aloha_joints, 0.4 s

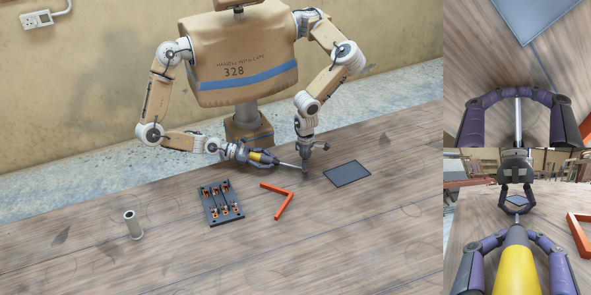R joints 29 35 -108 103 37 -5 125, 275 -2 33, 49 83 -25, 85 -53 -8, 26, tips 0 -22 146, 0 21 146. L joints 89 3 -125 92 -55 -3 -32, 341 110 -2, 0 0 -100, 87 -50 0, 0, tips 0 8 130, 0 -7 130. Torso joints 495. Base. Camera 1372 -416 1025, -78 16 -61, 29 95 -12
[1.550, 0.053, -2.179, 1.597, -0.961, -0.060, -0.555, 0.00, 0.000, 0.008, 0.130, 0.000, -0.007, 0.130, 0.502, 0.604, -1.884, 1.797, 0.642, -0.083, 2.186, 0.20, 0.000, -0.022, 0.146, 0.000, 0.021, 0.146, 0.495, 0.000, 0.000, 0.000]

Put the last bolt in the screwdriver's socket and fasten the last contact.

[1.547, 0.051, -2.180, 1.594, -0.960, -0.060, -0.553, 0.00, 0.000, 0.005, 0.129, 0.000, -0.001, 0.126, 0.488, 0.605, -1.853, 1.800, 0.611, -0.088, 2.412, 0.09, 0.000, 0.001, 0.137, 0.000, -0.012, 0.129, 0.496, 0.000, 0.000, 0.000]
